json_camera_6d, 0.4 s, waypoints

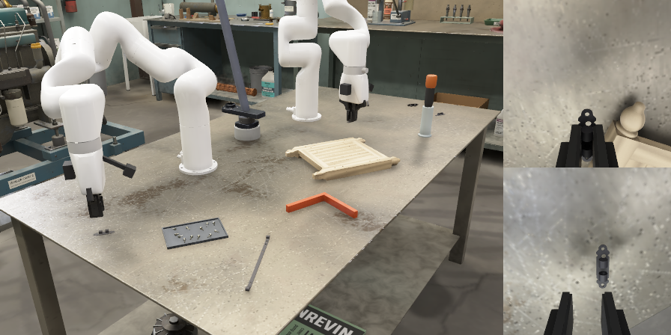R -385 93 1144, 3 92 39, 20 38 -90, 22. L 364 -194 1675, 4 92 40, 66 28 -70, 8. Camera 596, -3 -92 -39
{"right": {"position": [-0.385, 0.093, 1.144], "rotation": [0.980, -0.106, 0.169, 0.197, 0.378, -0.905], "gripper": 0.022}, "left": {"position": [0.364, -0.194, 1.675], "rotation": [0.752, -0.285, 0.595, 0.658, 0.276, -0.700], "gripper": 0.008}}

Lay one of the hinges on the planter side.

{"right": {"position": [-0.385, 0.093, 1.144], "rotation": [0.980, -0.107, 0.169, 0.197, 0.377, -0.905], "gripper": 0.022}, "left": {"position": [0.319, -0.154, 1.618], "rotation": [0.912, -0.184, 0.366, 0.409, 0.345, -0.845], "gripper": 0.000}}
